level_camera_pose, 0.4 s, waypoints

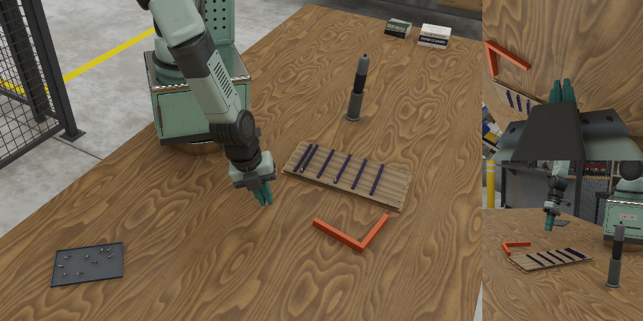R 64 743 743, 35 94 3, -94 35 3, 6. Camera 809, 1 65 76, 100 -1 0
R516686436535594503406535503006

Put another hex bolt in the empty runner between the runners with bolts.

R539688453521594525407512535000
